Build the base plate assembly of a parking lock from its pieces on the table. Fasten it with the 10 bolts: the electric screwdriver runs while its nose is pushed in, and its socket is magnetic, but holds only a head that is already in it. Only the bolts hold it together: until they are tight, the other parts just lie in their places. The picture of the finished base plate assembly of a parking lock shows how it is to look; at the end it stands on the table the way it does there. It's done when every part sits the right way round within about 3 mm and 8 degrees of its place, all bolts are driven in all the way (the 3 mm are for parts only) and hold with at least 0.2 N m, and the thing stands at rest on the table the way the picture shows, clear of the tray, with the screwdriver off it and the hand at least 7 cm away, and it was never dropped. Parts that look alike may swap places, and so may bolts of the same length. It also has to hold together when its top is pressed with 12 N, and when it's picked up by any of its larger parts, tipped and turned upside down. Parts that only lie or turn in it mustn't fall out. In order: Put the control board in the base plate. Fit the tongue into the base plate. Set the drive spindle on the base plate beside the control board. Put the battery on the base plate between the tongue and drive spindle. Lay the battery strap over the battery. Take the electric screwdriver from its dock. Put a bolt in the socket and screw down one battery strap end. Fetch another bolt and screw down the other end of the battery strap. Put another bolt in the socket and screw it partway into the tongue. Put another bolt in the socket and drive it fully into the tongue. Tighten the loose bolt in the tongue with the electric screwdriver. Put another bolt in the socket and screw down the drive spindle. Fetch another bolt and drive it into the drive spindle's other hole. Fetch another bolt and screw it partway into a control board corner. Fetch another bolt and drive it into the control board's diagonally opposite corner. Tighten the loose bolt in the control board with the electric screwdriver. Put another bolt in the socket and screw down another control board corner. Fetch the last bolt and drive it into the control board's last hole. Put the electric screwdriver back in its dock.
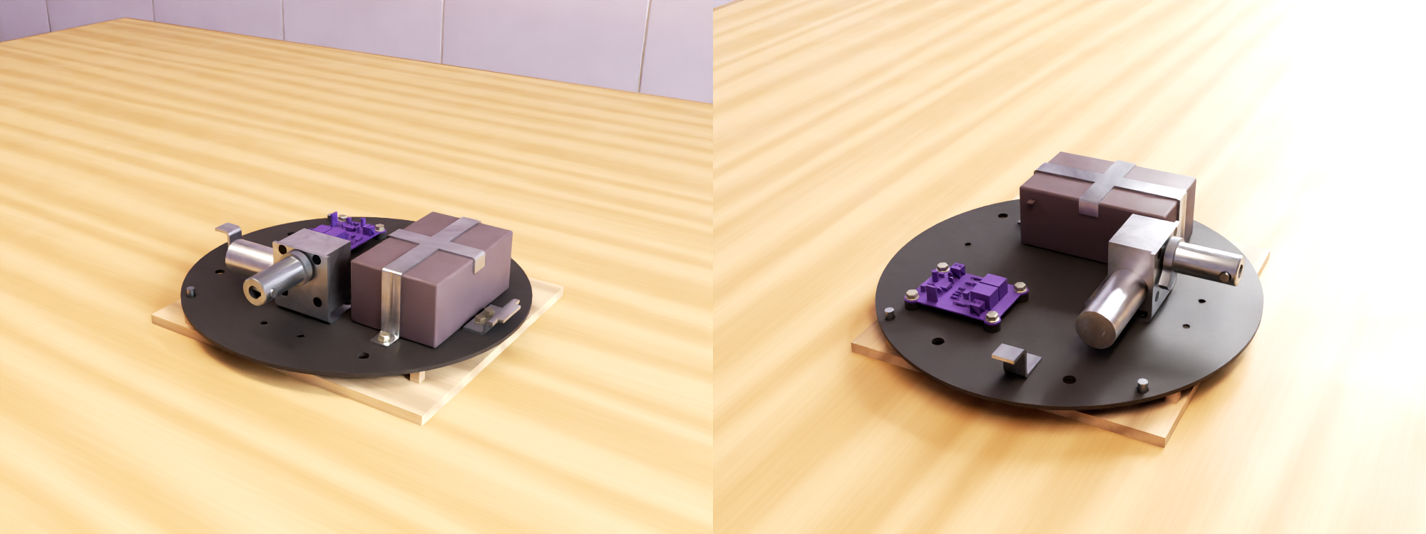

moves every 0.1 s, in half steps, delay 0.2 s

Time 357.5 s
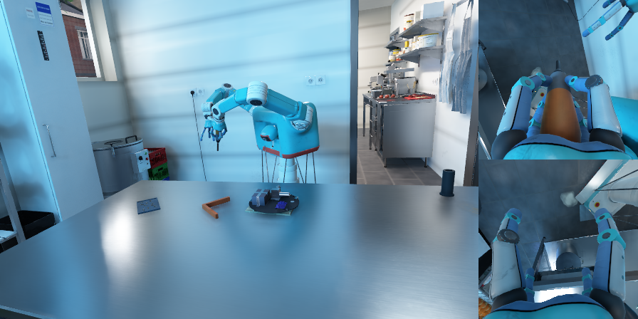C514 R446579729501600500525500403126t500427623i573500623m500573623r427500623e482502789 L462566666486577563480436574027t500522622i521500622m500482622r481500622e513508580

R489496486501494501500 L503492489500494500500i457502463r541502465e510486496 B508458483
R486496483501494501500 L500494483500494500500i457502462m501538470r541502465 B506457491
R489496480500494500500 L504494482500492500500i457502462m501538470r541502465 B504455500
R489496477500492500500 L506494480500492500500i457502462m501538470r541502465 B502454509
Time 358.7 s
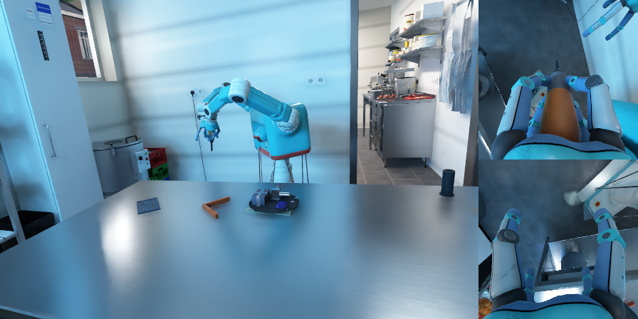C514 R432579720501600500533500406126t500427623i573500623m500573623r427500623e470500776 L453567658481577562475436572027t500522622i521500622m500482622r482500622e507502572

R495498452500490500500 L515496461500490500500i457502462m501538470r540502465 B514463590
R499498459500492500500 L514496466500492500500i457502462m501538470r540502465 B516465596
R503496463500494500500 L516494470500494500500i457502462m501538470r540502465 B518469600
R506496469500496500500 L517494475500494500500i457502462m501538470r540502465 B519472603
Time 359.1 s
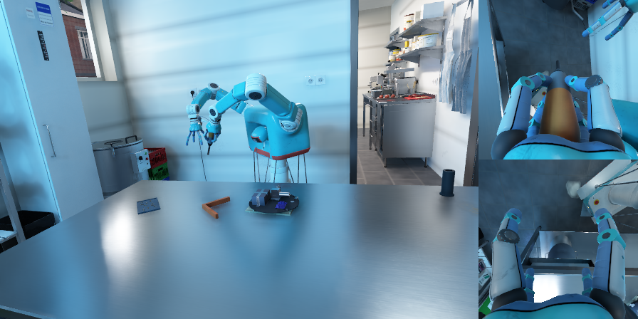C514 R421579686501600500556500417126t500427623i573500623m500573623r427500623e445500749 L457566631466577555457436563027t500522622i521500622m500482622r482500622e529500560

R510498473500496500500 L517496478i457502462m501538470r540502465 B520475606
R512496477 L517496483499498501500i457502462m501538470r540502466 B521479607
R512496480499498501500 L516496485i457502462m501538470r540502466 B522483608
R511496486 L514496486i457502462m501538470r540502466 B522486607
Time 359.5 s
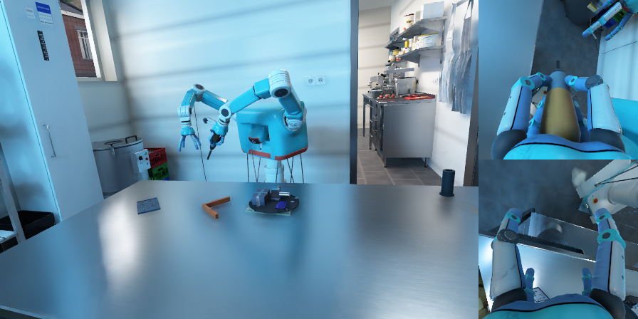C514 R418579653501600501574500433126t500427623i573500623m500573623r427500623e424500715 L466566608454577545443436552027t500522622i521500622m500482622r482500622e555500554

R513496493 L513494490i457502462m501538470r540502466 B522489604
R511496497500502500500 L509494494i457502462m502538470r540502466 B522493600
R508498503 L504496499501502499500i457502462m502538470r540502466 B522496594
R504498510500504500500 L500496500501504499500i457502462m502538470r540502466 B521499585
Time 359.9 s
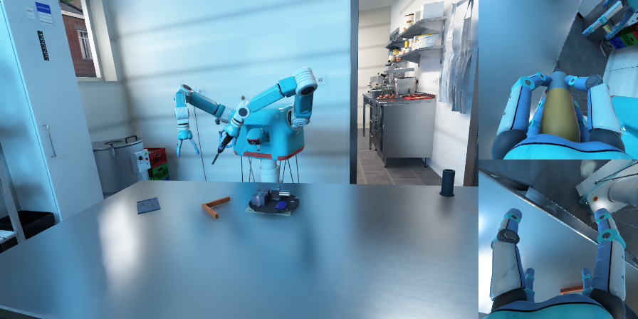C514 R423579617500600500588500453126t500427623i573500623m500573623r427500623e412500679 L481566585444577532433436536027t500522622i521500622m500482622r482500622e581500557

R497496520500508500500e501490516 L491494506500506500500i457502462m502538471r540502466 B520502572
R490496527500510500500 L483494508499510501500i457502462m502538471r540502466 B518504559
R487496530500510500500 L479496510500512500500i457502461m502538470r540502466 B516506547
R483496534500510500500 L476496510500510500500i457502461m502538470r540502466 B513508534
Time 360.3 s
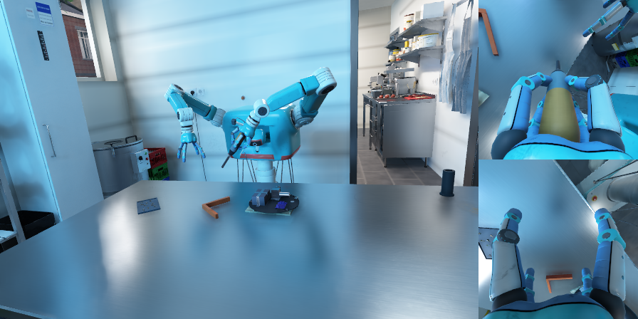C514 R434579588500600501596500471126t500427623i573500623m500573623r427500623e407498650 L496566569439577521427436522027t500522622i521500622m500482622r482500622e597502563

R481496535500512500500 L472494508500510500500i457502461m502538470r540502466 B510510521
R478496538500512500500 L470494512500512500500i457502461m502538470r540502466 B507511511
R480496534499510501500 L474494514499510501500i457502461m502538470r540502466 B504512503
R484496530499508501500 L477494511499508501500i457502461m502538470r540502466
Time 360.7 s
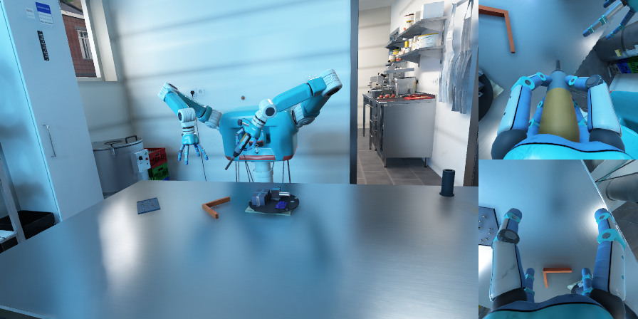C514 R435579582500600501596500473126t500427623i573500623m500573623r427500623e403498642 L497566564439577520426436520027t500522622i521500622m500482622r482500622e598505563

R490496521500506500500 L484494507i457502461m502538470r540502466
R493498510 L493496504500502500500i457502461m502538470r540502466
R499498504 Li457502461m502538470r540502466
Li457502461m502538470r540502467
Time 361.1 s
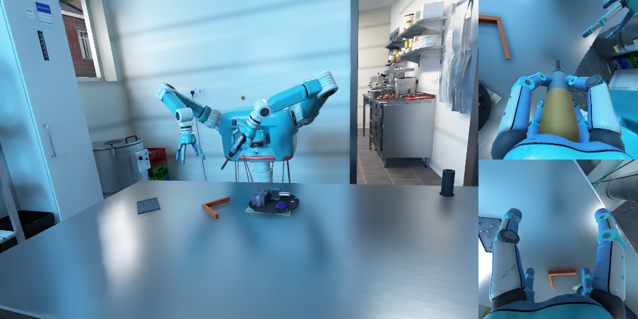C514 R431579587500600500595500467126t500427623i573500623m500573623r427500623e400498646 L493566565440577523427436524027t500522622i521500622m500482622r482500622e594506561

Li457502461m502538470r539502467
Li457502461m502538470r539502467
Li457502461m502538470r539502467
Li457502461m502538470r539502467
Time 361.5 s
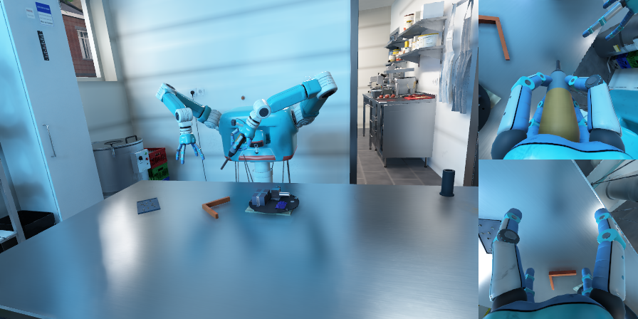C514 R431579587500600501595500467126t500427623i573500623m500573623r427500623e400498646 L492566565440577523427436525027t500522622i521500622m500482622r482500622e594506561

Li457502461m502538470r539502467
Li457502461m502538470r539502467 B500500500
Li457501461m503538470r539502467
Li457501461m503538470r539502467
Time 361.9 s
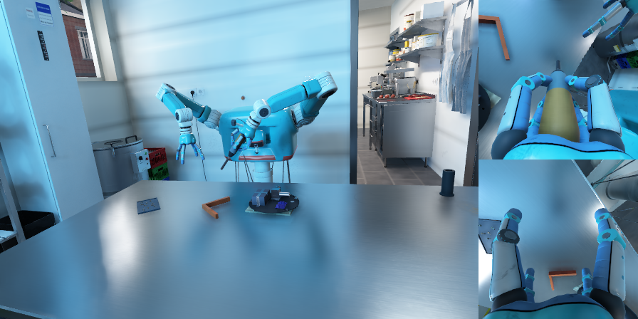C514 R431579587500600501595500467126t500427623i573500623m500573623r427500623e400498646 L493567565440577523427436525027t500522622i521500622m500482622r482500622e594506561

Li457501461m503538470r539502467
Li457501461m503537470r539502467
Li457501461m503537470r539502467
Li457501461m503537471r539502468
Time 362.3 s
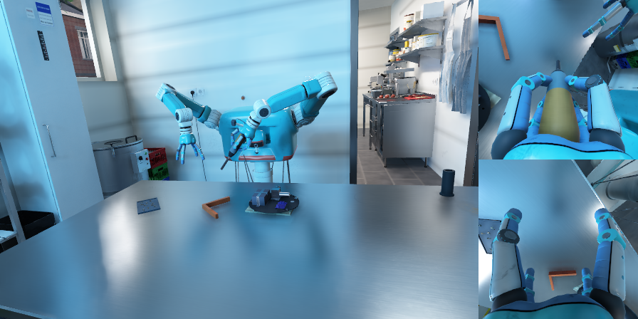C514 R431579587500600501595500467126t500427623i573500623m500573623r427500623e400498646 L493567565440577523427436525027t500522622i521500622m500482622r482500622e594506561

Li457501461m503537471r539502468
Li457501461m503537471r539502468
Li457501461m503537471r539502468
Li457501461m503537471r539502468
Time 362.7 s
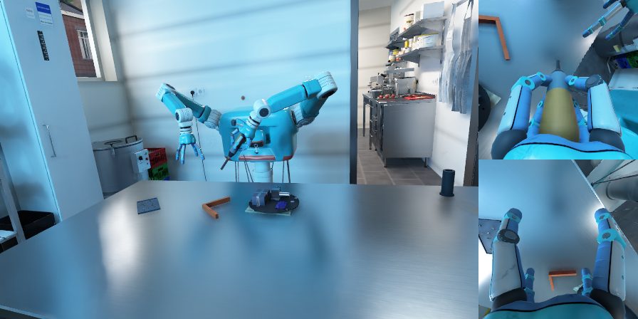C514 R431579587500600501595500467126t500427623i573500623m500573623r427500623e400498646 L493566565440577523427436525027t500522622i521500622m500482622r482500622e594506561

Li457501461m503537471r539502468
Li457501461m503537471r539502468 B503500500
Li457501461m503537471r539502468 B511500500
Li457501461m503537471r539502468 B519500500
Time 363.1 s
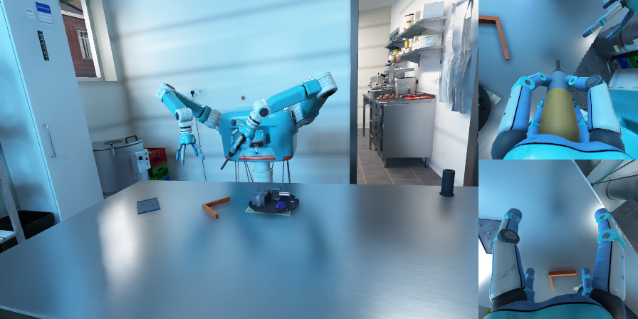C514 R431579587500600501595500467126t500427623i573500623m500573623r427500623e400498645 L492566565440577523427436525027t500522622i521500622m500482622r482500622e594506561

Li457501461m503537471r539502468 B517500499
R499496504 L500494503i457501461m503537471r539502468
R500492514 L500490514i457501461m503537471r539502469
R501494510 L500492508i457501461m503537471r539502469
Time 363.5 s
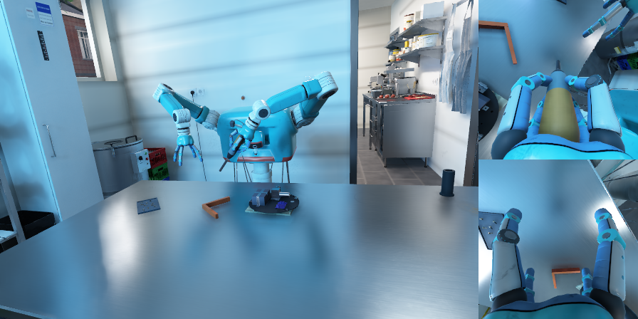C514 R429580579500600501595500468126t500427623i573500623m500573623r427500623e398498640 L490567557440577523427436524027t500522622i521500622m500482622r482500622e592506555

R503500494 L503500494i457501461m503537471r539502469
Li457501461m503537471r539502469
Li457501461m503537471r539502469
R501494504 Li457501461m503537471r539502469
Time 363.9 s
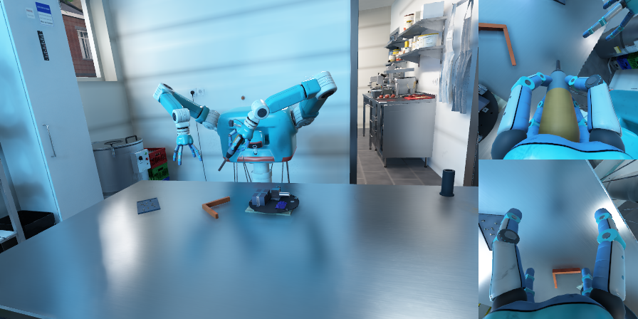C514 R429580580500600501595500467126t500427623i573500623m500573623r427500623e398498640 L490567558440577523427436524027t500522622i521500622m500482622r482500622e592506555

L501494501i457501461m503537471r539502469
Li457501461m503537471r539502469
Li457501461m503537471r539502469
Li457501461m503537471r539502469 B500500500
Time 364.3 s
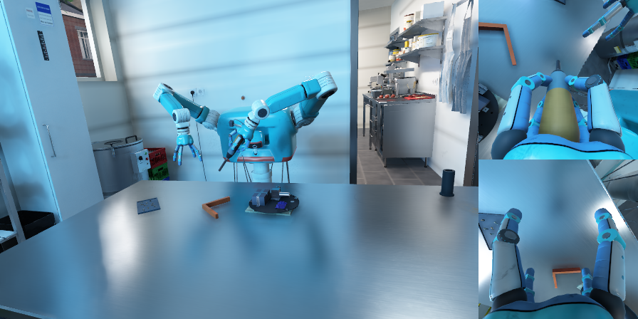C514 R429579581500600501595500467126t500427623i573500623m500573623r427500623e398498640 L490567559440577523427436525027t500522622i521500622m500482622r482500622e592506555

L501496501i457501461m503537471r539502469
Lt501467476i457501461m504537471r539502469
Lt501467476i457501461m504537471r539502469
Lt501467476i457501460m504537471r538502469
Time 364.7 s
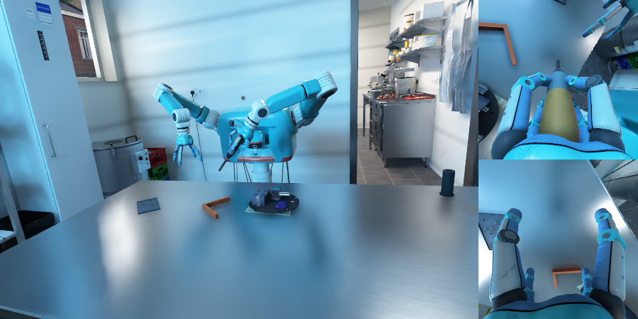C514 R429579581500600501595500467126t500427623i573500623m500573623r427500623e398498640 L490567559440577523427436525027t500522622i521500622m500482622r482500622e592506555

Lt501467476i457501461m504537471r538502470
Lt501467476i457501461m504537471r538502470
Lt501467476i457501461m504537471r538502470
Lt501467476i457501461m504537471r538502470
Lt501467476i457501461m504537471r538502470
Lt501467476i457501461m504537471r538502470
Lt501467476i457501460m504537471r538502470
Lt501467476i457501460m504537471r538501470
Lt501467476i457501460m504537471r538501470
Lt501467476i457501460m504537471r538501470
Lt501467476i457501460m504537471r538501470
Lt501467476i457501460m504537471r538501470
Lt501467476i457501460m504537471r538501470
Lt501467476i457501460m504537471r538501470
Lt501467476i457501460m504537471r538501470
Lt501467476i457501460m504537471r538501470
Lt501467476i457501460m504537471r538501471
Lt501467476i457501460m504537471r538501471
Lt501467476i457501460m504537471r538501471
Lt501467476i457501460m504537471r538501471
Lt501467476i457501460m504537471r538501471
Lt501467476i457501460m504537471r538501471
Lt501467476i457501460m504537471r538501471
Lt501467476i457501460m504537471r538501471
Lt501467476i457501460m504537471r538501471
Lt501467476i457501460m504537471r538501471
Lt501467476i457501460m504537471r538501471
Lt501467476i457501460m504537471r538501471
Lt501467476i457501460m504537471r538501471
Lt501467476i457501460m504537471r538501471
Lt501467476i457501460m505537471r538501471
R494502494 Lt501467476i457501460m505537471r538501471
R485508487 Lt501467476i457501460m505537471r537501471
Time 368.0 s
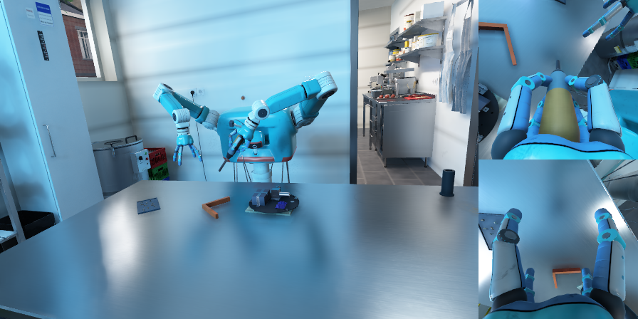C514 R429579581500600501595500467126t500427623i573500623m500573623r427500623e398498640 L490567559440577523427436525027t500522622i521500622m500482622r482500622e592506555

R472514474 Lt501467476i457501460m505537471r537501471
R458520463 Lt501467476i457501460m505537471r537501472
R448526453 Lt501467476i457501460m505537471r537501472
R440530447 Lt501467476i457501460m505537471r537501472
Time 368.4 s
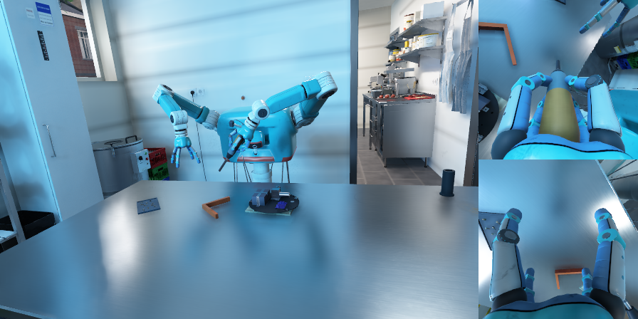C514 R424582576500600501595500467126t500427623i573500623m500573623r427500623e397501636 L490567559440577523427436525027t500522622i521500622m500482622r482500622e592506555

R440530444 Lt501467476i457501460m505537471r537501472
R441530443 Lt501467476i457501460m505537471r537501472
R443530444 Lt501467476i457501460m505537471r537501472
R443532444 Lt501467476i457501460m505537471r537501472
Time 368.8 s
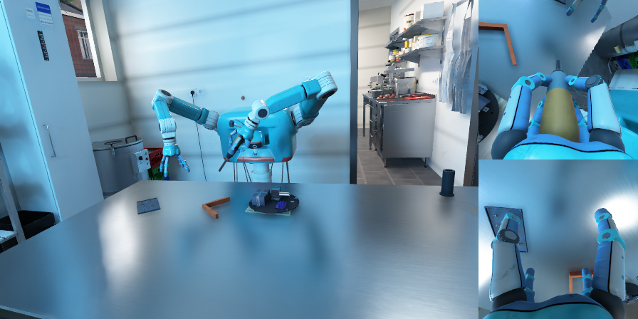C514 R410591562500600501595500467126t500427623i573500623m500573623r427500623e397509628 L490566559440577523427436525027t500522622i521500622m500482622r482500622e592506555

R440534444 Lt501467476i457501460m505537471r537501472
R441534446 Lt501467476i457501460m505537471r537501472
R447530451 Lt501467476i457501460m505537471r537501472
R454526459 Lt501467476i457501460m505537471r537501472
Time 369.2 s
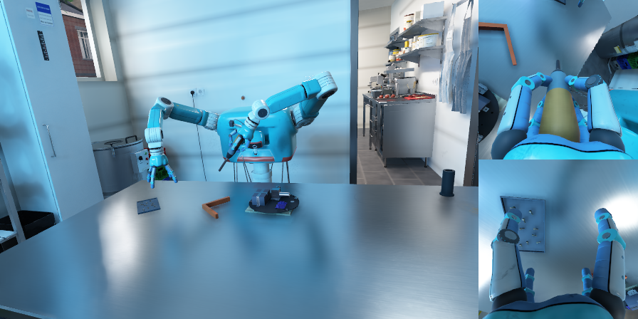C514 R397599550501600501595500467126t500427623i573500623m500573623r427500623e399521618 L490566559440577523427436525027t500522622i521500622m500482622r482500622e592506555

R464520466 Lt501467476i457501460m505537471r537501472
R475512477 Lt501467475i457501459m505537471r537501472
R486504489 Lt501467475i457501459m505537471r537501472
R494498497 Lt501467475i457501459m505537471r537501472
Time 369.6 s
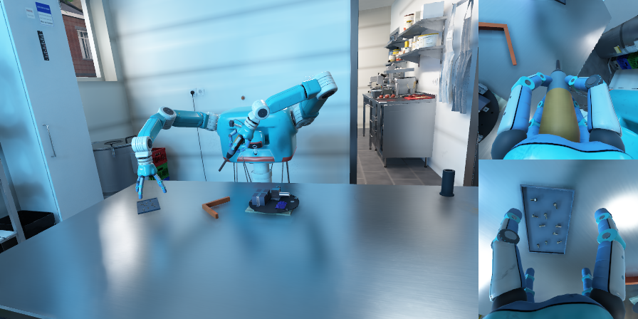C514 R388604542501600501595500467126t500427623i573500623m500573623r427500623e403531610 L490567559440577523427436525027t500522622i521500622m500482622r482500622e592506555

Lt501467476i457501459m505537471r537501472
Lt501467476i457501459m505537471r537501472
Lt501467476i457501459m505537471r537501472
Lt501467476i457501459m505537471r537501472
Lt501467476i457501460m505537471r537501473
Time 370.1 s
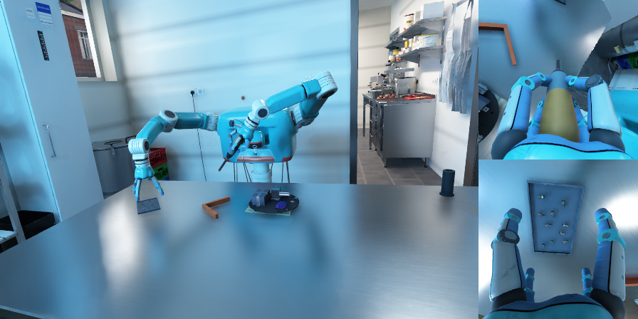C514 R388604541500600501595500467126t500427623i573500623m500573623r427500623e404532610 L490566559440577523427436525027t500522622i521500622m500482622r482500622e592506555

Lt501467476i457501460m505537471r537501473
Lt501467476i457501460m505537471r537501473
Lt501467476i457501459m505537471r537501472
Lt501467476i457501459m505537471r537501472
Lt501467476i457501459m505537471r537501472
Lt501467476i457501459m505537471r537501472
Lt501467476i457501459m505537471r537501473
Lt501467476i457501459m505537471r537501473
Lt501467476i457501459m505537471r537501473
Lt501467476i457501459m505537471r537501473
Lt501467476i457501459m505537471r537501473
Lt501467476i457501459m505537471r537501473
Lt501467476i457501459m505537471r537501473
Lt501467476i457501459m505537471r537501473
Lt501467476i457501459m506537471r537501473
Lt501467476i457501459m506537471r537501473
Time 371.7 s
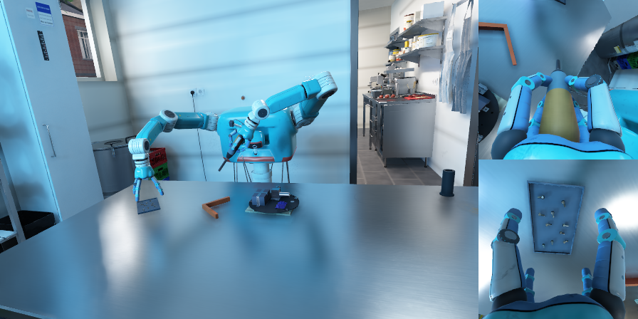C514 R388604541500600501595500467126t500427623i573500623m500573623r427500623e404532610 L490566559440577523427436525027t500522622i521500622m500482622r482500623e592506555

Lt501467476i457501459m506537471r536501473
Lt501467476i457501459m506537471r536501473
Lt501467476i457501459m506537471r536501473
Lt501467476i457501459m506537471r536501473
Lt501467476i457501459m506537471r536501473
Lt501467476i457501459m506537471r536501473
Lt501468476i457501459m506537471r536501473
Lt501468476i457501459m506537471r536501473
Lt501467476i457501459m506537471r536501473
Lt501467476i457501459m506537471r536501473
Lt501468476i457501459m506537471r536501473
Lt501468476i457501459m506537471r536501473
Lt501468477i457501459m506537471r536501474
Lt501468477i457501459m506537471r536501474
Lt501468477i457501459m506537471r536501474
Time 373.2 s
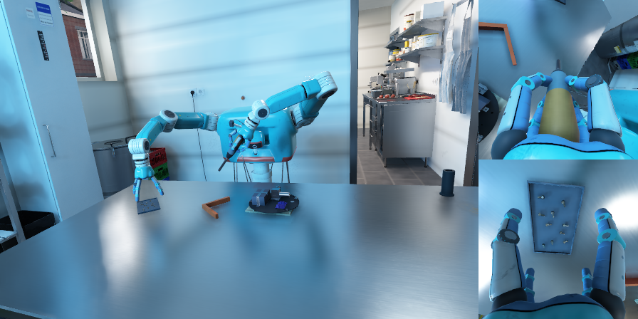C514 R388604541500600501595500467126t500427623i573500623m500573623r427500623e404532610 L490567559440577523427436525027t500522622i521500622m500482622r482500623e592506555

Lt501468477i457501459m506537471r536501474
Lt501468477i457501459m506537471r536501474
Lt501468477i457501459m506537471r536501474
Lt501468477i457501459m506537471r536501474
Lt501468477i457501459m506537471r536501474
Rt500504500i496500500m500497500r504500500 Lt501468477i457501459m506537471r536501474
R500498508499492499500t500505500i495500500m500495500r506500500 Lt501468477i457501459m506537471r536501474
R500500517497484497500t500508500i492500500m500492500r508500500 Lt501468477i457501459m506537471r536501474
R497500523496480499500t500511500i489500500m500489500r511500500 Lt501468477i457501459m506537471r536501474
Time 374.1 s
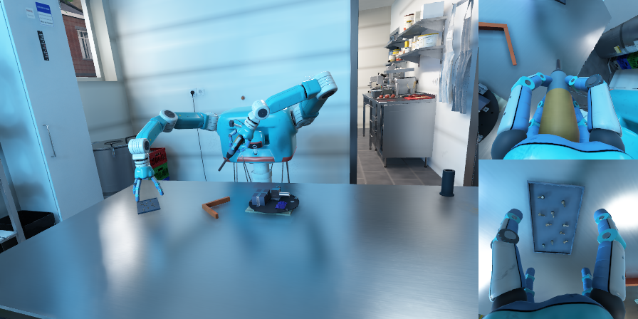C514 R388604542501600500595499470126t500431623i569500623m500570623r431500623e403532610 L490567559440577523427436525027t500522622i521500622m500482622r482500623e592506555

R497500523496480499500t500510500i489500500m500489500r511500500 Lt501468477i457501459m506537471r536501474
R497500520499480499500t500508500i489500500m500489500r511500500 Lt501468477i457501459m506537471r536501474
R497500520499480499500t500505500i489500500m500489500r511500500 Lt501468477i457501459m506537471r536501474
R496502521497480497500t500505500i489500500m500489500r511500500 Lt501468477i457501459m506537471r536501474
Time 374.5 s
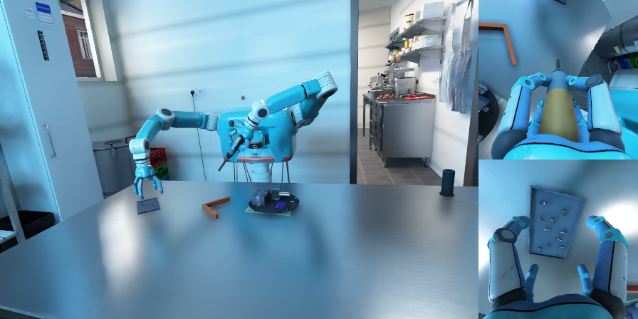C514 R387605546502600498599498486099t500443623i556500623m500556623r444500623e399530615 L490566559440577523427436525027t500522622i521500622m500482622r482500623e592506555

R497500523497480497500t500505500i489500500m500489500r511500500 Lt501468477i457501459m506537471r536501474
R497502523497480497500t500507500i489500500m500489500r511500500 Lt501468477i457501459m506537471r536501474
R498506521497478497500t500508500i488500500m500488500r512500500 Lt501468477i457501459m506537471r536501474
R498514521499480499500t500509500i488500500m500488500r512500500 Lt501468477i457501459m506537471r536501475
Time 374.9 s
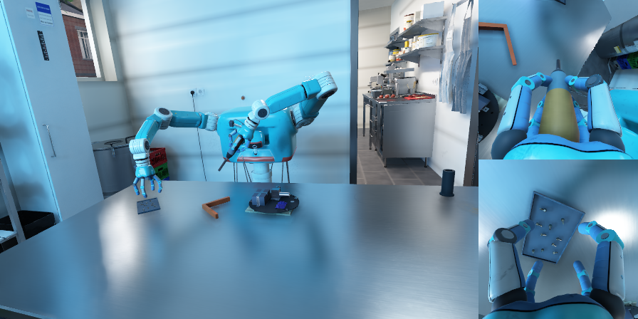C514 R386606550504600497600495500082t500449623i544500623m500545623r456500623e395529620 L490566559440577523427436525027t500522622i521500622m500482622r482500623e592506555

R498518518497482500500t500508500i488500500m500488500r512500500 Lt501468477i457501459m506537471r536501475
R500520514499488499500t500511500i487500500m500487500r513500500 Lt501468477m506537471r536501475
R500518508499494499500t500512500i487500500m500487500r513500500 Lt501468477m506537471r536501474
R500512503t500512500i487500500m500487500r513500500e503502497 Lt501468477m506537471r536501474
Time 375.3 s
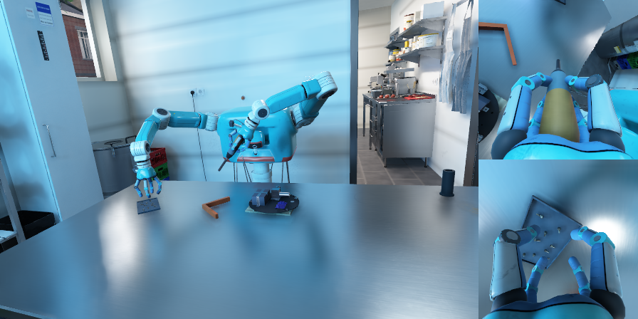C514 R386611554506600496599494514054t500462624i529500624m500529624r471500624e392530623 L490566559440577523427436525027t500522622i521500622m500482622r482500623e592506555

R500502503t500513499i488500499m500488499r512500499 Lt501468477m506537471r536501474
Rt500513499i493500499m500493499r507500499 Lt501468477m506537471r536501474
Rt500513500i495500500m500495500r505500500 Lt501468477m506537471r536501474
Rt500502500i497500499m500497499r503500499 Lt501468477m506537471r536501474
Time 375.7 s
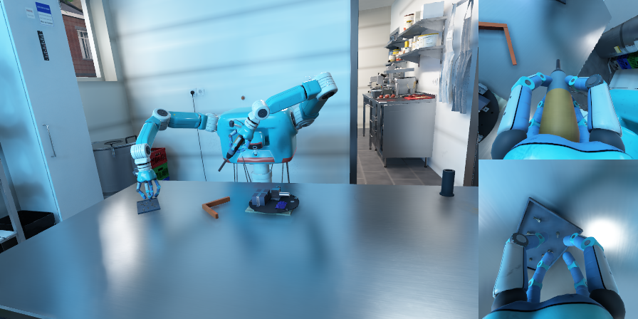C514 R386612554506600496599494514026t500478623i517500623m500517623r483500623e392530623 L490566559440577523427436525027t500522622i521500622m500482622r482500623e592507555

R501498501t500503498i490500496m500490496r510500496 Lt501468477m506537471r536501474
Rt500507496i485500493m500485493r515500493 Lt501468477m506537471r536501474
Rt500510495i484500492m500484492r516500492 Lt501468477i457501458m506537471r536501474
Ri489500494m500489494r511500494 Lt501468477i457501458m507537471r536501474
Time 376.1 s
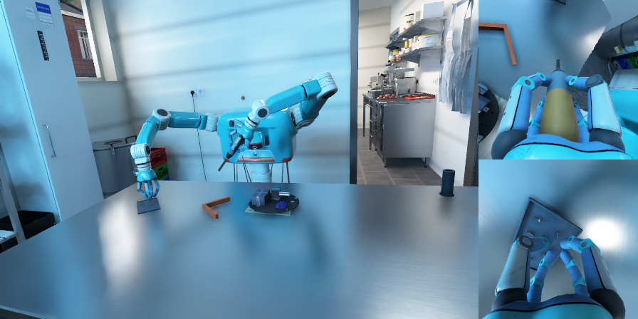C514 R386612554506600496599494514010t500485621i507500619m500508620r493500619e392530623 L490566559440577523427436525027t500522622i521500622m500482622r482500623e592507555

Ri493500496r507500496 Lt501468477i457501458m507537470r536501474
Rt500501500i493500496m500491495r507500496 Lt501468477i457501458m507537470r536501474
Lt501468477i457501458m507537470r536501474
Lt501468477i457501458m507537471r536501474
Lt501468477i457501458m507537471r536501474
Rt500502499 Lt501468477i457501458m507537470r536501474
Lt501468477i457501458m507537470r535501474
Lt501468477i457501458m507537470r535501474
Lt501468477i457501458m507537470r535501474
Lt501468477i457501458m507537470r535501474
Lt501468477i457501458m507537470r535501474
Lt501468477i457501458m507537470r535501474
Lt501468477i457501458m507537470r535501474
Lt501468477i457501458m507537470r535501474
Lt501468477i457501458m507537470r535501474
